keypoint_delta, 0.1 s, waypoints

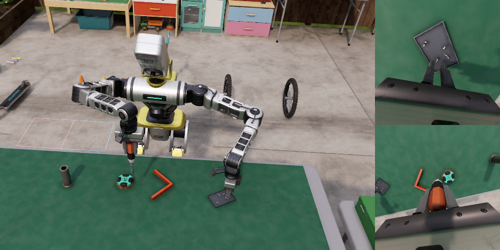R -194 1008 1077, 0 100 0, -100 0 9, 31. L 253 1242 1065, 0 100 0, 22 0 98, 16. Base. Camera 1286, 3 62 78, 100 -5 0

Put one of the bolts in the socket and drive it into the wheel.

R500499501470500502531500497 L502500498502500492498500508 B500500500
